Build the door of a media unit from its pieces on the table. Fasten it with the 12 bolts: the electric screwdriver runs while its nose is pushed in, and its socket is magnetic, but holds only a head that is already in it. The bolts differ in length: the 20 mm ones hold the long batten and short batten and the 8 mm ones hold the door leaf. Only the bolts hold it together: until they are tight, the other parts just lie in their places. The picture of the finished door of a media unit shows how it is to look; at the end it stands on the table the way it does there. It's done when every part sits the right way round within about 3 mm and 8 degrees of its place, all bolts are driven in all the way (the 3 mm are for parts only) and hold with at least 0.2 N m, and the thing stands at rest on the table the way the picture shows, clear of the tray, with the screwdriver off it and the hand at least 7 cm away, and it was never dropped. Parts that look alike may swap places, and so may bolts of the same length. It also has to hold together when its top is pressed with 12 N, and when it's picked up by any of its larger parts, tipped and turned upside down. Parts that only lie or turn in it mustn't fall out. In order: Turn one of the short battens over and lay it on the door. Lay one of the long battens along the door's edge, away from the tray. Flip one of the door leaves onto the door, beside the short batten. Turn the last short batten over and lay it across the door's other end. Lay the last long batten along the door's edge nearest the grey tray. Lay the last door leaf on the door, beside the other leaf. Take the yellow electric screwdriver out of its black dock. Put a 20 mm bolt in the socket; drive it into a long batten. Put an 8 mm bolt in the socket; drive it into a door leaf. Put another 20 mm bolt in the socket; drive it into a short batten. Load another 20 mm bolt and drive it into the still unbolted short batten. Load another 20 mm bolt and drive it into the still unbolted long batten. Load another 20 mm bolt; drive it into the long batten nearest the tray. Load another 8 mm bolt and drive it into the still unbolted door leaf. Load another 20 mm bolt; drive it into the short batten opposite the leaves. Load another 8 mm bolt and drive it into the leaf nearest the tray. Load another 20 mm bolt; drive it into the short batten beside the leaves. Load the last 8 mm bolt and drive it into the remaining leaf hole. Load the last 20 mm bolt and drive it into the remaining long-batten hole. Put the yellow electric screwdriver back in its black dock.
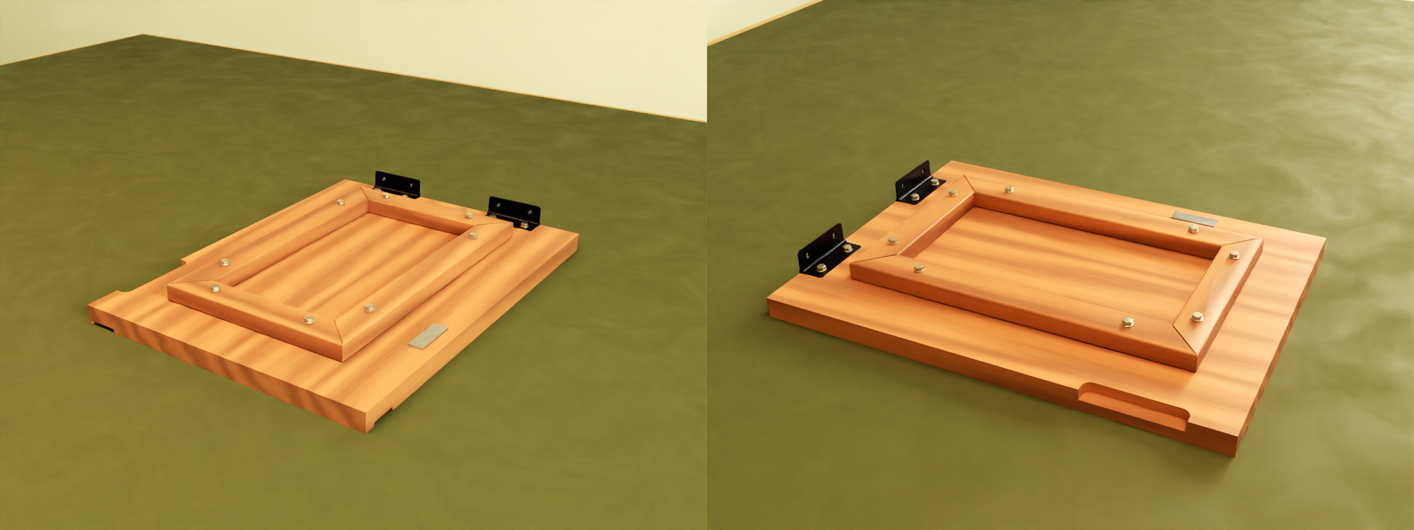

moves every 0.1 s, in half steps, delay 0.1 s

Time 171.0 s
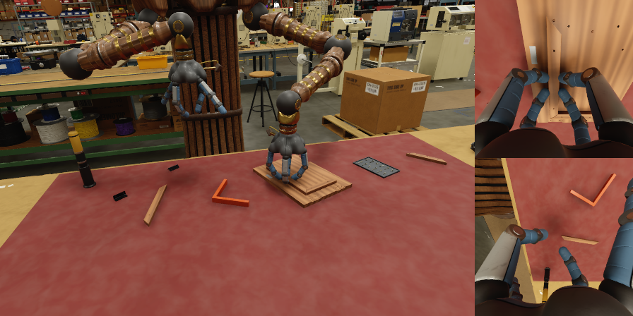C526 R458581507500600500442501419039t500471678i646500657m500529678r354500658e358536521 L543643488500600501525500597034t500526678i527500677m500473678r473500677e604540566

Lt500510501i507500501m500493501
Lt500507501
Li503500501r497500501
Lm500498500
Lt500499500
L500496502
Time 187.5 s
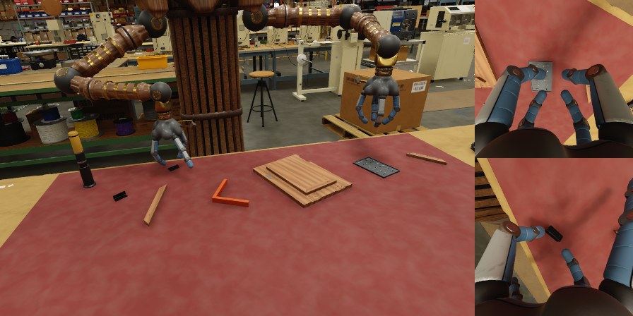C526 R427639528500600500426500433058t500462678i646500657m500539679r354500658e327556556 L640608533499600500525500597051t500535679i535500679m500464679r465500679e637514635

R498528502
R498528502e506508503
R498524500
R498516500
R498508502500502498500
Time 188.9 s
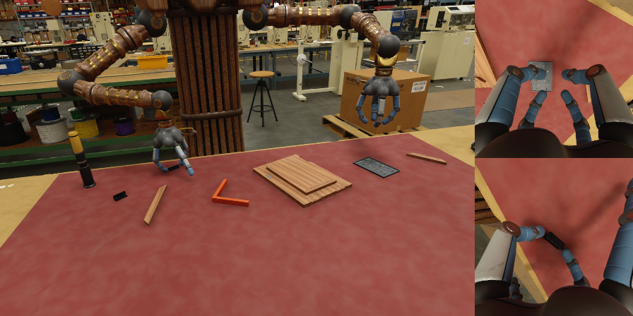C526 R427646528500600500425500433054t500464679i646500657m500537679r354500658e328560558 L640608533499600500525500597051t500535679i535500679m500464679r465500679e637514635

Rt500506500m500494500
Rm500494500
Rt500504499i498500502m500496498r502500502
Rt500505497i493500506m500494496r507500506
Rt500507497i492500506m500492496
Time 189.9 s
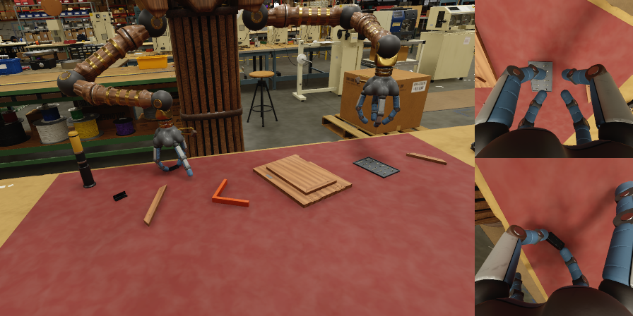C526 R427646529500600500425500433042t500471679i634500667m500533679r367500667e328560558 L640608533499600500525500597051t500535679i535500679m500464679r465500679e637514635

Ri494500504r505500503
Lt500501500i501500500r499500500
Rr502500501 Lt500509503i514500504m500491503r486500504
Lt500532507i546500506m500468507r454500507
Lt500552505i575500498m500445504r425500498
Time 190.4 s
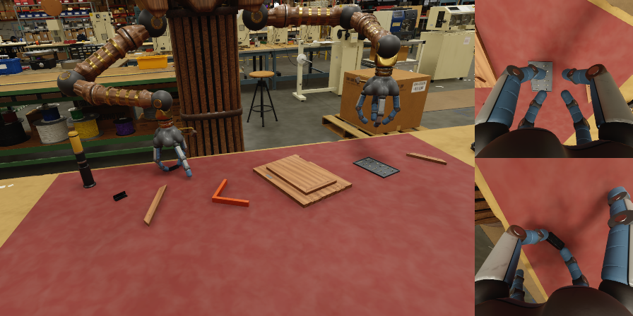C526 R427646529500600500425500433042t500471679i627500671m500533679r374500671e328560558 L640608533500600500525500597055t500538679i538500680m500463679r462500680e637514635

Ri499500500 Lt500560497i584500482m500440497r416500482
Lt500542493i566500474m500455493
Lt500521495i538500479r462500478
Lt500509497i518500487r481500487
Lt500504499i508500494r488500491
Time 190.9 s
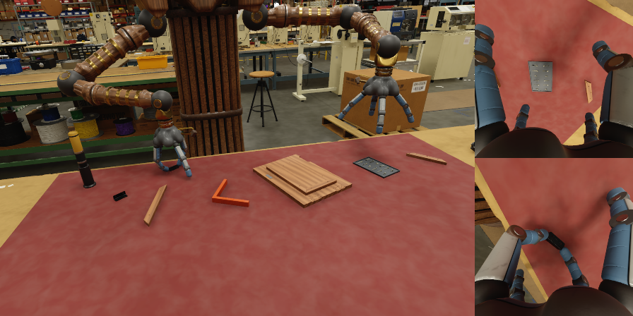C526 R427646529500600500425500433042t500471679i626500672m500533679r374500672e328560558 L640608533499600500525500597195t500608679i641500662m500392679r363500664e637514635

hold
Lt500499500
Lt500499500
hold
hold
hold
hold
hold
Rt500505498
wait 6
R498498502 L490496501500502502500t500494500m500506500
R498494502 L478494499500504504500t500488500m500511500
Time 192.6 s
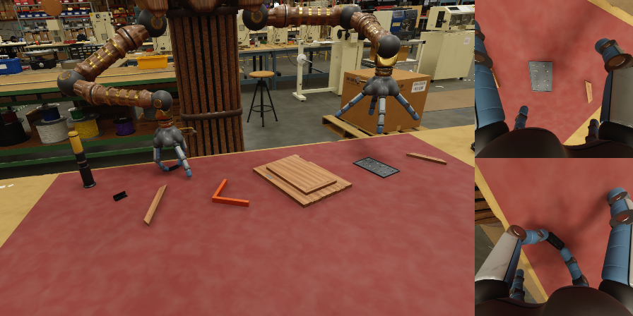C526 R427646529500600500425500433042t500471679i626500671m500533679r374500672e328560558 L639608533499600500526500597195t500609679i646500657m500391679r355500658e637514635

R498484500 L459490493503508510500t500488500m500512500
R496472498 L442484487504512516500t500491500m500511500
R498460498500496500500 L425478483507514521500t500494500m500511500e498508464
R502446500500492498500e496470482 L411476483507518525500t500495500m500512500
R510440499499482494500 L401476480508520529500t500495500m500511500
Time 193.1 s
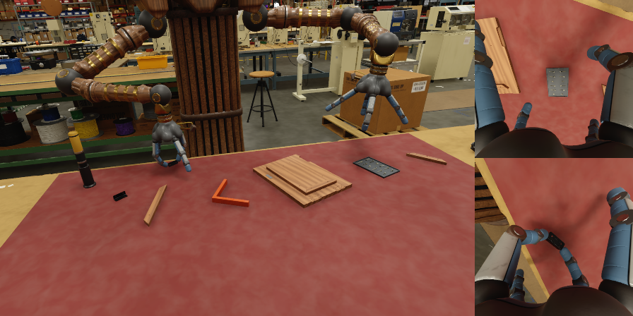C526 R427639528500600500427500432042t500471679i626500671m500533680r374500672e327558557 L624605530486599505535501594164t500593679i646500657m500409679r354500658e637515631

R518442496499470490500 L397476478506520532500t500493500m500512500
R524452495498456484500 L397482478504520532500t500492500m500512500e490534449
R529456492497444478500 L401478478504520532500t500492500m500512500
R533460490495436476500e487462493 L401476478504518532500t500492500m500512500e485534445
R535464490491434475500 L399478478502518532500t500492500m500512500
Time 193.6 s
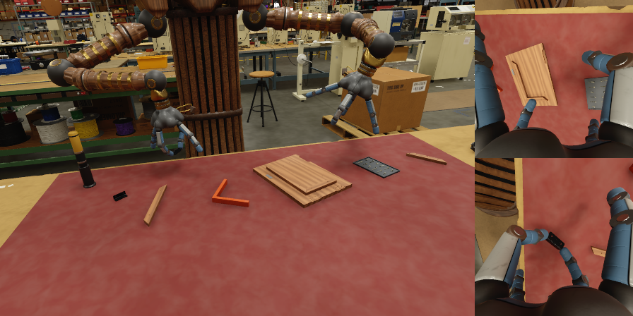C526 R435624526516599501465507407042t500471679i626500671m500533680r374500672e323546553 L594598523458590515552510585132t500581679i646500657m500429679r354500658e634523616

R537464489489432473500 L399478478500518534500t500492500m500512500e482538448
R537466489487432473500 L399476478500516534500t500491500m500512500
R539464487483434472500e492480501 L401474478500516532500t500491500m500512500
R539462485480436470500 L401476478498516532500t500489500m500512500
R539464485478438470500 L401476480496514535500t500488500m500512500e470548451
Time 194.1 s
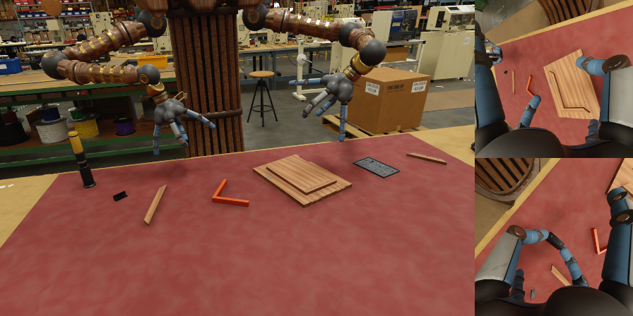C526 R445615523536593504522496403042t500471679i626500671m500533680r374500672e321540553 L569592518438575523560526576104t500569679i646500657m500445679r354500658e630531606

R539466487474438471500 L401478480496512535500t500488500m500512500
R539464487470440471500 L403480480496512535500t500488500m500513500e464552454
R539464487468442472500 L403484481496512535500t500488500m500513500
R541464487466444470500 L401482480494510535500t500488500m500513500e459554457
R541466487464444468500 L399478478492510535500t500488500m500513500
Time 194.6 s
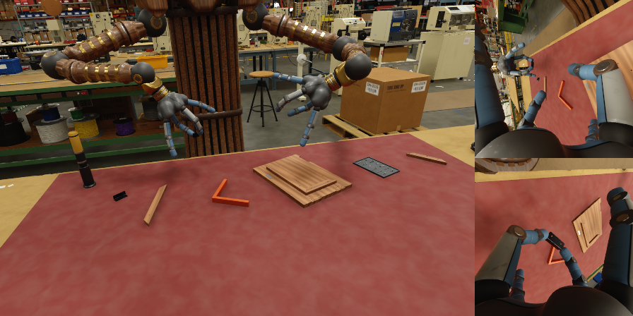C526 R457605519556583508566462435042t500471679i626500671m500533680r374500672e321540553 L541586512421553530557547567066t500549679i646500657m500464679r354500658e621544594

R541466489460446469500 L399476478492508535500t500488500m500513500e450554456
R541466489458450469500 L397478480494508535500t500488500m500513499
R541466491456452469500 L403480483494506533500t500488500m500507499e447550462
R539464491454454467500 L416482486494504531500t500488500m500506499
R539462491452456468500e519550510 L434484490495502525500t500488500
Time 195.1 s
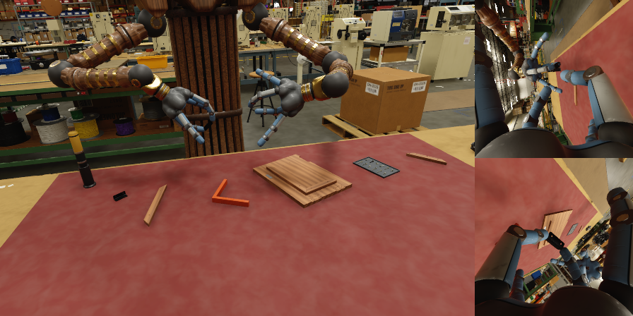C526 R469595516573567511568427493042t500471679i626500671m500533679r374500672e324549555 L514579506410529534544567559031t500530679i646500657m500480679r354500658e608558583

R539464489450458468500 L455490495496500517500t500497499i499500500m500504498
R539466489448460466500 L475492497497500510500t500491495i497500503m500516492r504500504
R539466489446462466500e535562510 L490496501t500484490i493500506m500526484r508500506
R537468489448468468500 Lt500482490i492500506m500526483
R535472490454474471500 Lt500489493i491500507m500515489r508500506
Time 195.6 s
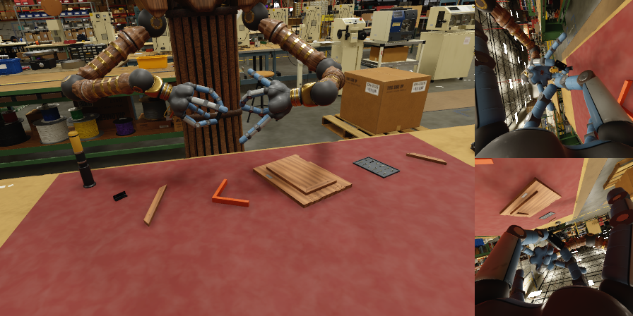C526 R480585512586548514535422552042t500471679i626500671m500533679r374500672e331564558 L505577504408519535537573557000t500513673i642500661m500498670r360500663e601565580

R527478493465480478500 Lt500493496i492500506m500509493r508500506
R518484496474486485500e524524497 Lt500495497m500507495r508500505
R510490499485492492500 Lt500496497i499500501m500506496r508500505
R504494502 Lt500496498m500504498r508500505
R500498502500502498500 Lt500504505i517500486m500483509r486500490
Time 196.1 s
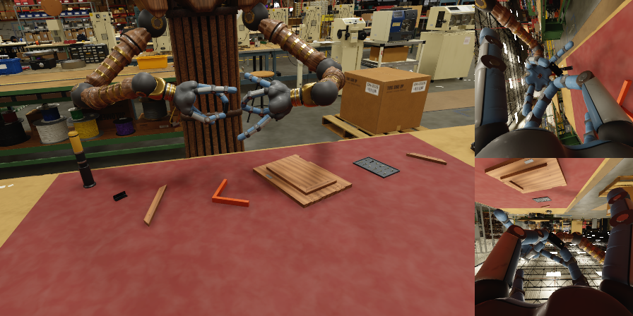C526 R486581510591539516515435574042t500471679i626500671m500533679r374500672e338573558 L505577504408519534537573557000t500514673i629500671m500499669r371500670e601565580

hold
Lm500485508r484500488
Lr492500493
Rm500491496 Lt500500501
hold
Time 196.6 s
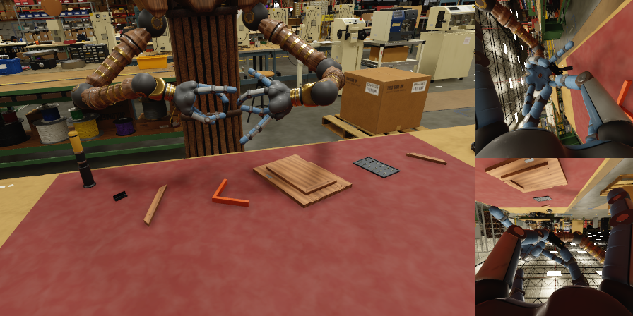C526 R486581510591538515515434574042t500471679i626500671m500533679r374500672e338574559 L505577504408519534537573557016t500518678i646500658m500482679r355500658e601565580

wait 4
Rm500492497
L498500502
L491502505500498502500e498500500
L481504510500496504500
L470506518500492504500
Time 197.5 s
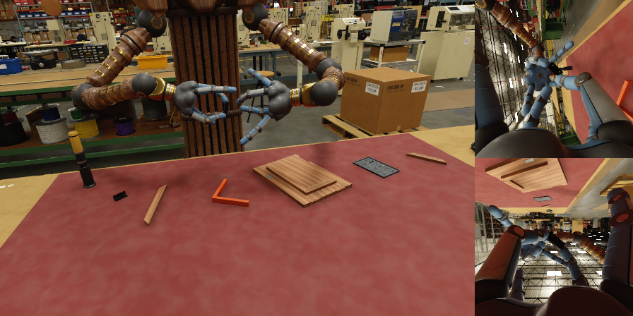C526 R486581510591538515515434574042t500471679i626500671m500532679r374500672e338573559 L505577504408519534536573557015t500517679i646500657m500482679r354500657e601565580

L462508521503490506500
L466508518503492506500
L474506515500496504500
R500498502 L479502511
L483502508e498500496
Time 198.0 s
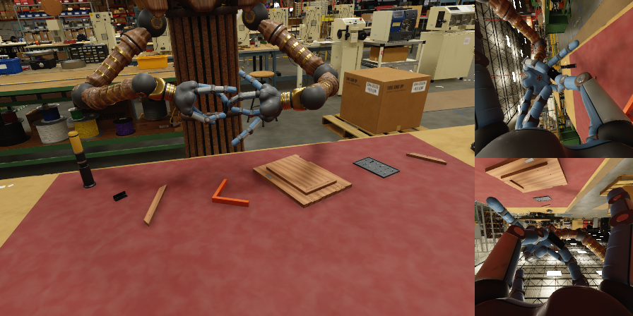C526 R486581511591538515515434574042t500471679i626500671m500532679r374500672e338573559 L496579508405514528529574560015t500517679i646500657m500482679r354500657e600572586

L487500506
L489500505
L489500505
L493500505
L497498504
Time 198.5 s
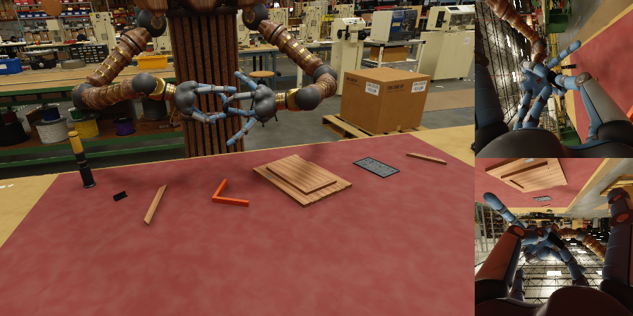C526 R486581511591538515515434574042t500471679i626500671m500532679r374500672e338573559 L492580509405514528529574560015t500517679i646500657m500482679r354500657e599573586

hold
hold
hold
hold
Lt500499500m500501500
Lt500494500m500505500
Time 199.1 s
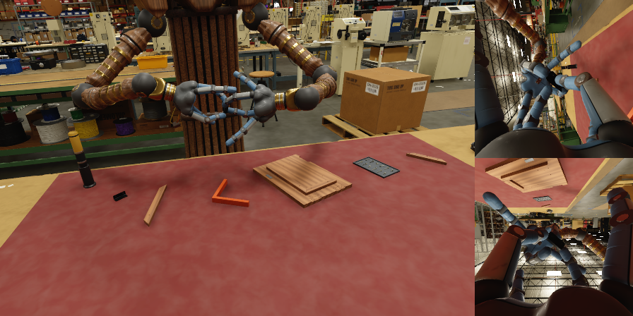C526 R486581511591538515515434574042t500471679i626500671m500532679r374500672e338573559 L492580509405514528529574560015t500517679i646500657m500482679r354500657e599573586

hold
Lt500499499m500505500
Rm501492497 Lm500506500
Lt500501499m500505500
Lm500506500
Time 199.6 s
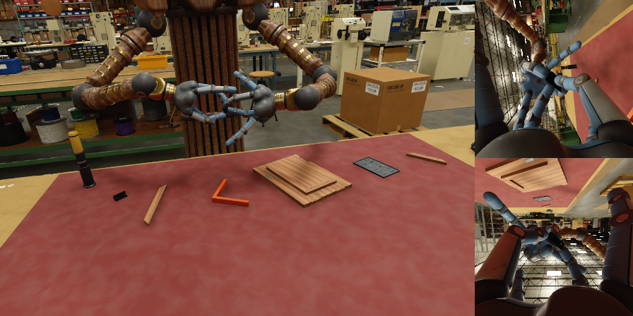C526 R486580510591538515515434574042t500471679i626500671m500532679r374500672e338573559 L492580509405514528529574560008t500516679i646500657m500489680r354500657e599573586

Lt500497499i499500501m500503498r501500501
Rm500492497 Lt500495497i495500504m500505496r504500503
Li493500506r506500505
Li492500506r507500505
Lt500495498i493500506r506500505
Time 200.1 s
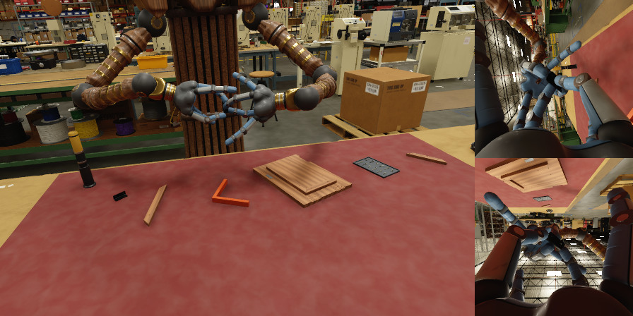C526 R486580510591538515515434574042t500471679i626500671m500532679r374500672e338573559 L492580509405514528529574560003t500516679i640500662m500493677r359500661e599573586

Li492500505r505500504
Li493500505r505500504
Li492500505r506500504
Lr506500504
Rt500506498 Li496500503r505500504
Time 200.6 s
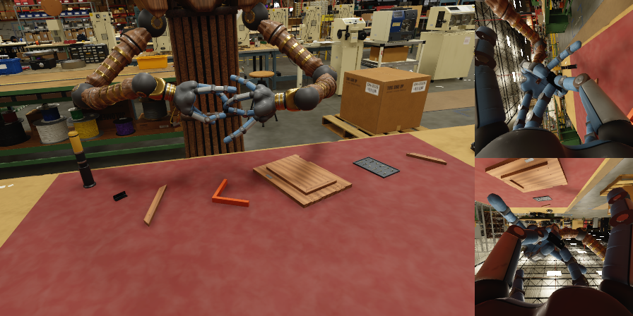C526 R486580510591538515515434574042t500471679i626500671m500532679r374500672e338573559 L492580509405514528529574561002t500515679i630500669m500493677r367500667e599573586

Li497500502r504500503
Lr505500503
hold
hold
hold
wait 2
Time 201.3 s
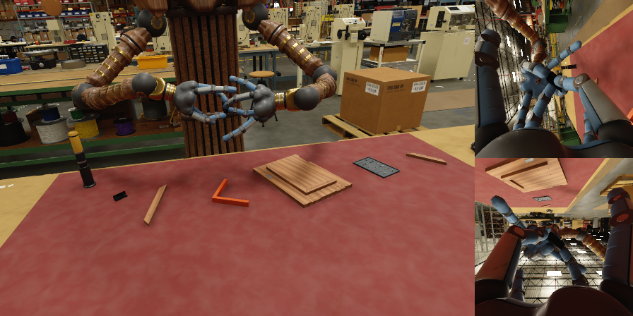C526 R486581510591538515515434574042t500471680i626500671m500532679r374500672e338573559 L492580509405514528529574561001t500514679i626500672m500493677r374500671e599573586

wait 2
Lt500497498i502500499m500501499r498500499
Lt500500499i510500494m500496500r490500494
Lt500503500i516500489m500491501r483500488
Li516500488m500490502r483500488
Lt500503501i511500491
hold
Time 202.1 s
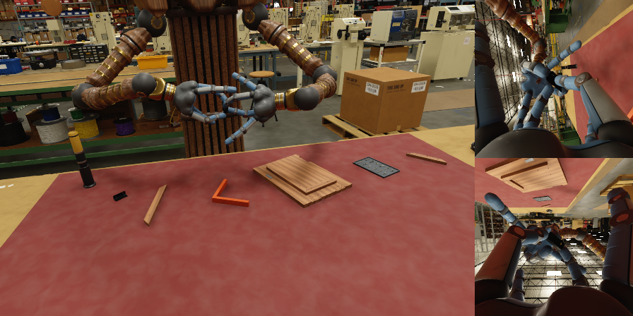C526 R486581511591538515515434574042t500471680i626500671m500532679r374500672e338573559 L492580509405514528529574560014t500517679i644500660m500484679r355500659e599573586

hold
hold
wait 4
Lt500496500m500503500
Rm500493497 Lt500494500m500506500
Lt500496500
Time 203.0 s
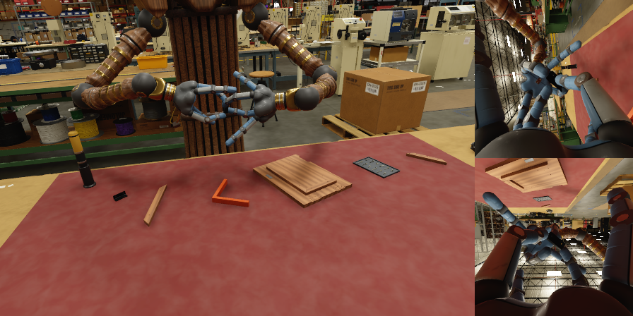C526 R486581511591538515515434574042t500471680i626500671m500532679r374500672e338573559 L492580509405514528529574560015t500517679i646500658m500482679r354500658e599573586

Lt500500499m500506499
Lm500506499
Lm500506500
Lt500498499m500502499
Lt500494498i497500503m500504497r502500502
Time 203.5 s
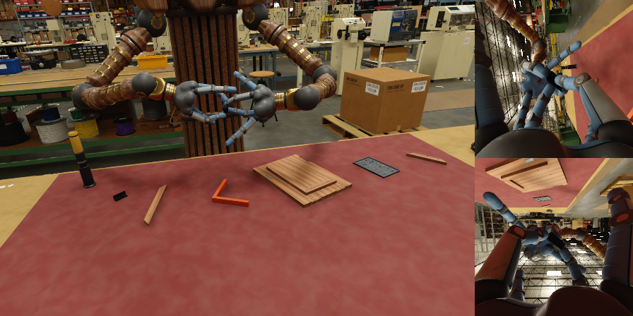C526 R486581510591538515515434574042t500471680i626500671m500533679r374500672e338573559 L492580509405514528529574560006t500516679i646500658m500491679r354500658e599573586

Lt500494497i493500506m500504496r506500505
Lr507500506
Li494500505r507500506
Rm502492497 Li494500505r508500506
Li494500504m500502499r505500504
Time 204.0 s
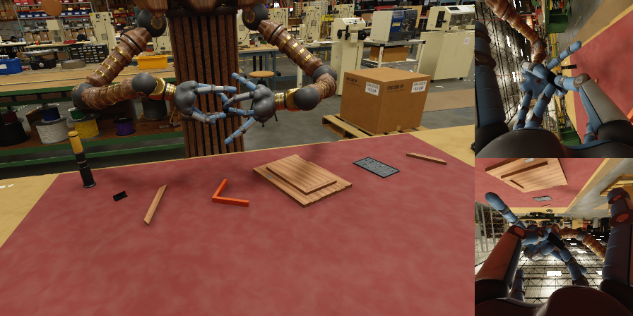C526 R486580510591538515515434574042t500471680i626500671m499533679r374500672e338573559 L492580509405514528529574560002t500515679i639500664m500493677r361500664e599573586

Li497500502
Rt500506497 Li499500501r503500502
Li496500502r501500500
Rt500503498m500493498 Li496500502
Rt500495502i520500486m499501502r481500487 Li498500501r502500501
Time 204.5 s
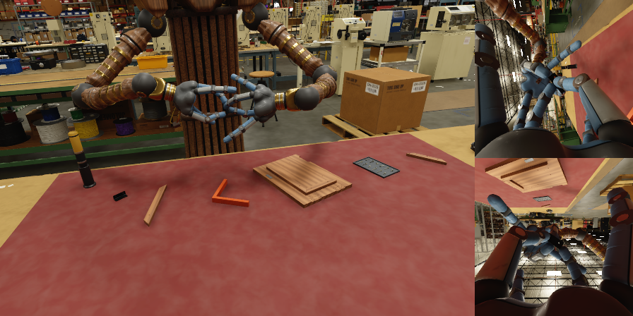C526 R486581511591538515515434574032t500476677i626500671m501527677r374500672e338573559 L492580509405514528529574560000t500512677i634500668m500494677r367500668e599573586

Rm499503503 Li496500502m500502499r506500503
Rm499504502r485500488 Lt500499500r506500504
Rm499501500r494500495 Lr505500503
hold
Lt500498499m500503498
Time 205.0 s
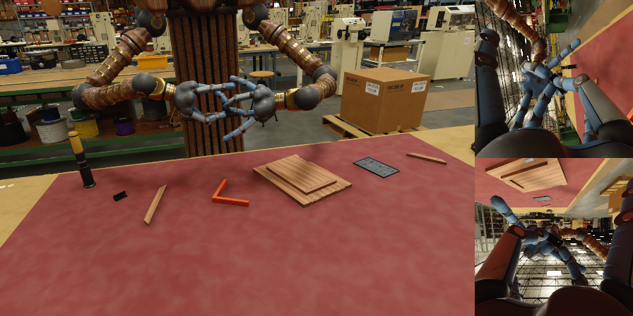C526 R486581511591538515515434574039t500471679i646500658m500529679r355500659e338573559 L492580509405514528529574560000t500512678i627500671m500494677r372500671e599573586

hold
hold
Lt500499499m500501499
L502500502t500499500m500500501
Lt500501500m500499500
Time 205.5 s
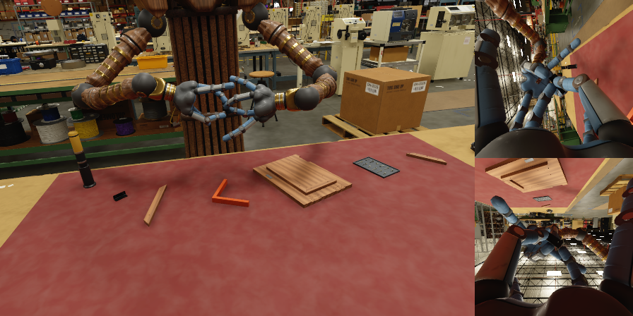C526 R486581511591538515515434574038t500471679i646500658m500529679r354500658e338573559 L492580509405514528529574560000t500512678i627500671m500494676r374500672e599573586

L500500502t500502500m500498500
Lt500503500m500498500
Lt500503500m500497500
Lt500503500i508500495m500492501r492500495
Lt500502501i513500492m500492502r486500491
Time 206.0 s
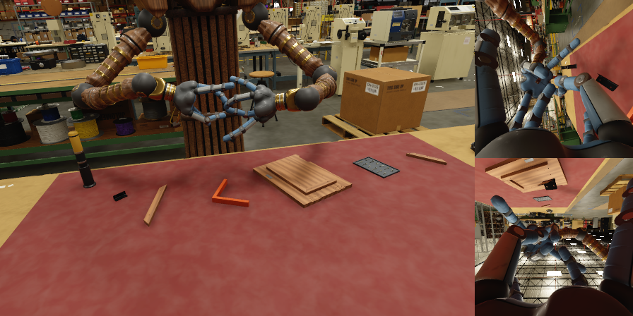C526 R486581511591538515515434574038t500471679i646500658m500529679r354500658e338573559 L492580509405514528529574560004t500515678i627500671m500492677r374500672e599573586

Lt500500501i518500487m500497502r482500486
Lt500496501m500502502
Lt500495500
Lt500495500m500505500
Lt500495500m500506500
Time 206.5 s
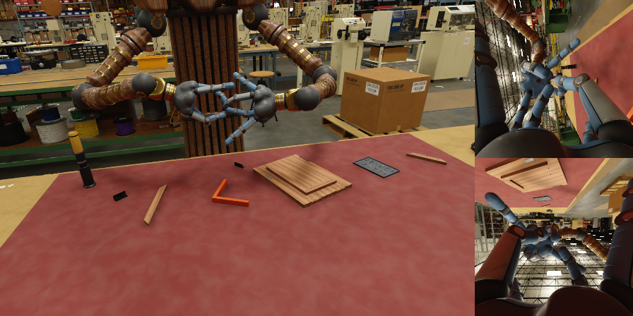C526 R486581511591538515515434574038t500471679i646500658m500529679r354500658e338573559 L492580509405514528529574560006t500513679i644500660m500488679r359500662e599573586

Lt500495500m500506500
Lt500495500m500504499
Lt500496498i501500499m500506496r495500496
Lt500495497i498500502m500508495r499500499
Li497500503m500508496r500499500
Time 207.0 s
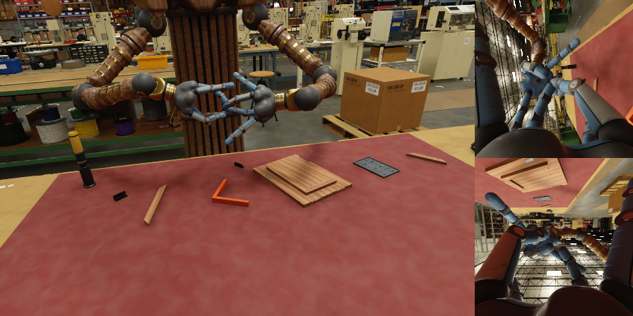C526 R486581511591538515515434574038t500471679i646500658m500529679r354500658e338573559 L492580509405514528529574560000t500508679i644500660m500492679r359500662e599573586

Lt500495497i495500504m500508496r503500502
Li495500504r503500502
Li496500503r502500501
Li495500504r499500500
hold
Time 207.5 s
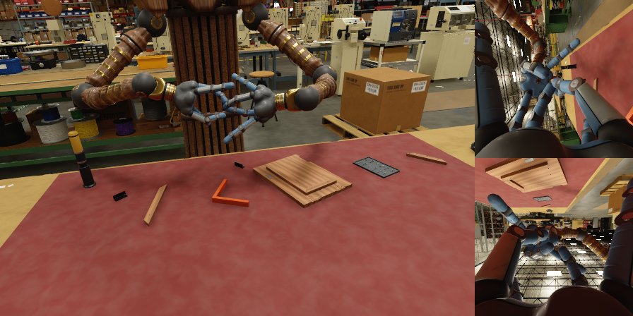C526 R486581511591538515515434574038t500471679i646500658m500529679r354500658e338573559 L492580509405514528529574560000t500508679i638500665m500493679r367500668e599573586

hold
Li500499500r501500500
Li501500499r504500502
Lr505500503
Lr506500504
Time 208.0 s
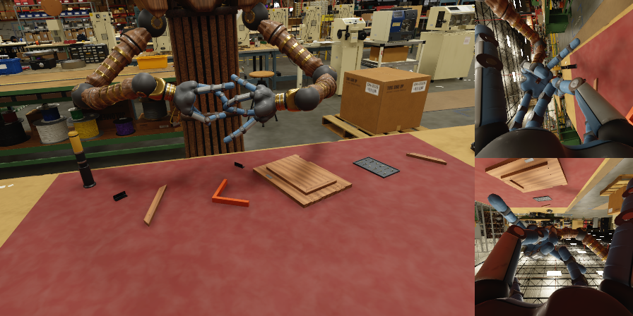C526 R486581511591538515515434574038t500471679i646500658m500529679r354500658e338573559 L492580509405514528529574560000t500508679i633500668m500493679r369500669e599573586

hold
Li503500498
hold
Lr501500500
hold
